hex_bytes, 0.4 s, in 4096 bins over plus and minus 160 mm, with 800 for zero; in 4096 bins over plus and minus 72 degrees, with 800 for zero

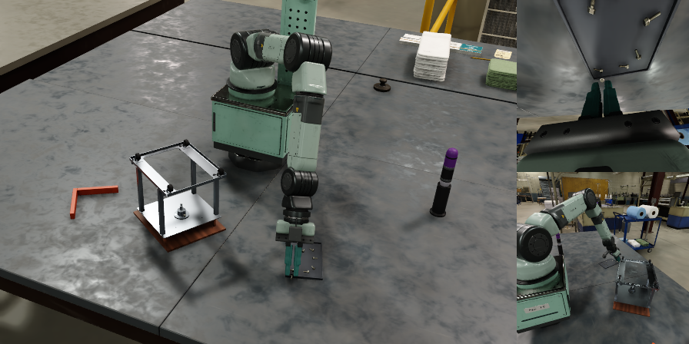R 125 996 1142, -5 86 -51, 100 1 -9, 10. Camera 1026, 2 53 85, 100 -4 0

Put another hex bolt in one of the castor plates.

8008047E17FF7537FBE4B
